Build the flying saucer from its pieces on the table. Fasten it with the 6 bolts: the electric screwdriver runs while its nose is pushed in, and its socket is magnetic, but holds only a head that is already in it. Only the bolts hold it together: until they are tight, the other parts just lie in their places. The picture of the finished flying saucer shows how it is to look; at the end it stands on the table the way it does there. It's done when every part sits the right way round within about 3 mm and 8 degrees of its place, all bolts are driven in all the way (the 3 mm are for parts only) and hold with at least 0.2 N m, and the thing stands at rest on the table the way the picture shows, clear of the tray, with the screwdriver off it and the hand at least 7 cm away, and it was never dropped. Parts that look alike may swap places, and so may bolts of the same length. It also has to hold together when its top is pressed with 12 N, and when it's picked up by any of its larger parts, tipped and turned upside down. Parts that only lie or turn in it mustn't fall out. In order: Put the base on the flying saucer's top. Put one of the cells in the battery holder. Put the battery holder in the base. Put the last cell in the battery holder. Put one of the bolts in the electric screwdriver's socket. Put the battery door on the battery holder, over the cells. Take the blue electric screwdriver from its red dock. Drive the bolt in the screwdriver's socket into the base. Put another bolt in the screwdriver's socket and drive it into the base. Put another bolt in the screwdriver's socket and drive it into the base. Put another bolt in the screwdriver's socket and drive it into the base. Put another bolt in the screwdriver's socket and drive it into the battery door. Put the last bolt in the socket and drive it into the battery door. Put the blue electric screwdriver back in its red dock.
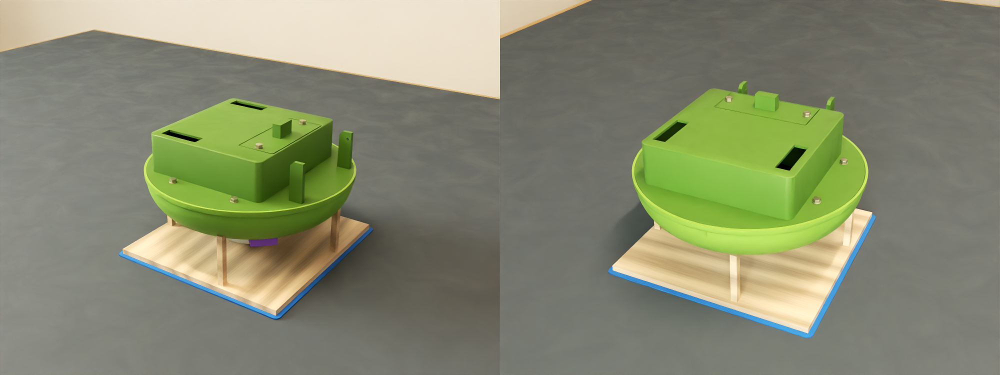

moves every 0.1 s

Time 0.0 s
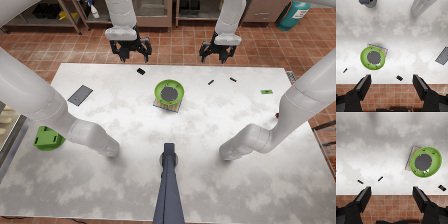C564 R556622378500600499400500501085e607531320 L469606362500600501400500501086e423525298

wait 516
R500499500 L500499500
R500494500 L500493500
R500488501500501500475 L499487499500498500500
R501486502500505500500 L494484497500494500500
R502490504500510500500 L488487496500488500500
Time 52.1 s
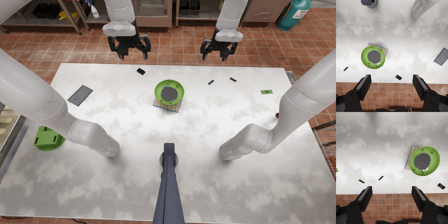C564 R556618379500600499400500504072e606531319 L468602362500600501400500498086e423525297

R506503508500519500500 L478498492500478500500
R509516511500527500500 L469510488500470500500
R510527512499531500500e489499504 L464517486500465500500
R508530512500533500500e481497501 L463520485500464500500
R510532513501534500500e479498502 L463521484500463500500
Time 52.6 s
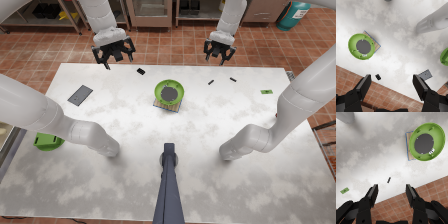C564 R559625384500600498410501544060e602531321 L454605357500600501412500453086e421525283

R510532515501535500500e479499504 L462521484500463500500
R511532515501535500500e479501508 L462520484500463500500
R511532515501535500500e479502510 L463520485500463500500
R511533515501535500500e478503512 L463520485500463500500
R511534515501535500500e477505515 L463520485500462500500
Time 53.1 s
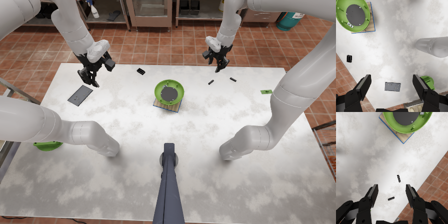C564 R565645392500600498461501592060e591532326 L432618347500600501469500405086e423527270

R511534515501535500500e475506516 L463518484500462500500
R510533514501535500500e473508517 L462518485500463501500
R509532514501535500500e476510519 L462519485500464501500
R509531514501534500500 L463521485500464501500
R510533513501534500500 L464522485500464500500
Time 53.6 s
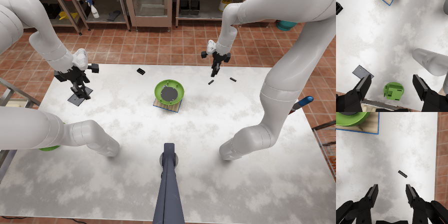C564 R570662400499600499524501597060e579537337 L412628339499600500536500407086e429529265

R510534513501534500500 L464522485500463500500
R509534513501532500500 L463521484500463501500
R507533511500528500500 L463520484500463501500
R504532507500519500500 L462520485500463501500
R502530504501511500500 L461519485500462501500
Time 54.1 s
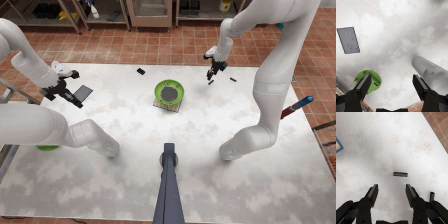C564 R575680406499600499570501571060e574545350 L393640330500600499587500451086e433527271

R501524502501505500500 L461520484500462501500
R500518501501502500500e494508510 L462520485500463501500
R499509501 L462521484500463501500
R499504499500500500500 L461520484500463501500
L461520485500463501500
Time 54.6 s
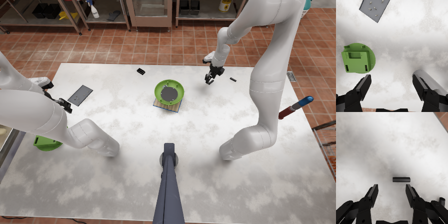C564 R575688407499600500574501568060e572549354 L375650322501600499599499512086e426525286

L461521487500462501500
L462522486499462501500
L462522485499463501500
L462521485500463501500
L462521485500463501500
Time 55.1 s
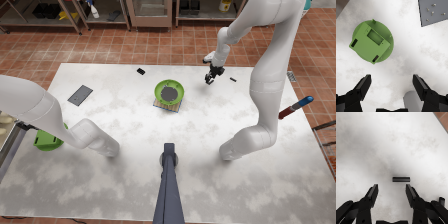C564 R575688407499600500574501568060e572549354 L355661313501600499569500573086e408527303

L462521485500463501500
L462521485500463501500e458514520
L464522486500465501500
L470524487500468501500
L478526490500477501500
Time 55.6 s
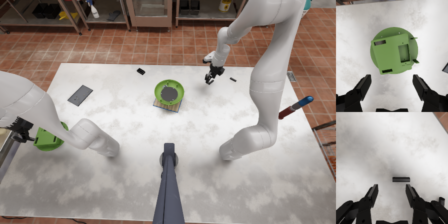C564 R575688407499600500574501568060e572549354 L335674305501600499503500600086e385534314

L486526493500486501500
L493524497500493500500
L497519499
L498511501
hold
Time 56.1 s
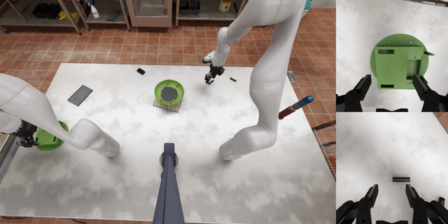C564 R575688407499600500574501568060e572549354 L331685303502600499489501599086e374541317

L500499500500500501500
L501499500
hold
hold
hold
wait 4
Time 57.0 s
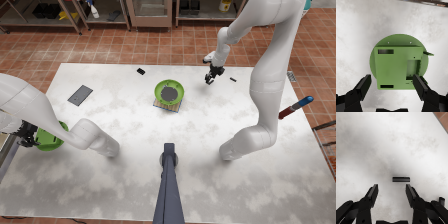C564 R575688407499600500574501568060e572549354 L331685303501600499489501599086e374540317

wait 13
R500500501 L500501500
R503504503 L500505499
R506508506 L501510499
R509512509 L501513499
R509512511 L501515499
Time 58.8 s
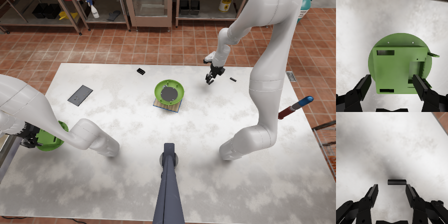C564 R577691410499600500573501568060e573551357 L332689303501600499489501599086e371542317

R509511507 L501513499500500501500
R505508504 L501511499
R502506502 L500509499
R501505501 L500508500
R501505500 L500505500
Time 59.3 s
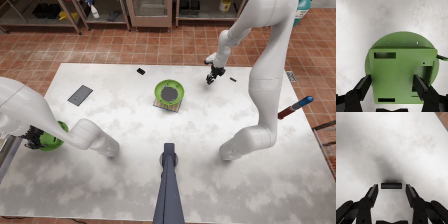C564 R579695412499600500574501568060e575554361 L332694303500600499489501599086e367545316

R500506499
hold
hold
hold
L500500500501500500481
hold
